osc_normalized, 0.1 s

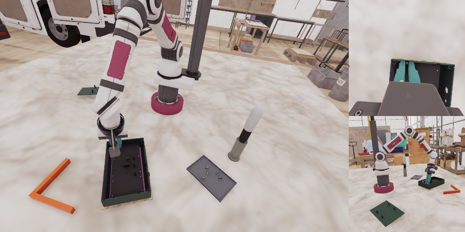R 361 -89 801, -28 -18 -94, -46 89 -3, 7. Camera 697 155 1258, -78 -12 -62, -23 97 10

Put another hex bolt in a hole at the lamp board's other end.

[0.000, 0.000, 0.000, 0.000, 0.000, 0.000, 0.47]
